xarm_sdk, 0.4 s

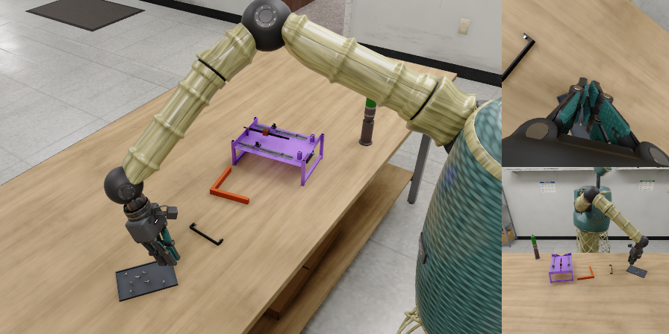R 765 -89 71, -32 5 -95, 16 99 0, 6. Base. Camera 414 646 946, 14 -78 -61, -99 -15 -3
arm.set_servo_cartesian([765.4, -89.0, 71.4, 180.0, -19.0, 170.9])
arm.set_gripper_position(45)
base.move(0.0, 0.0, 0.0)

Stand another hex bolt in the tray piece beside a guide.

arm.set_servo_cartesian([724.6, -147.5, 118.4, 179.5, -22.6, 170.2])
arm.set_gripper_position(0)
base.move(-0.1, 0.0, 0.0)
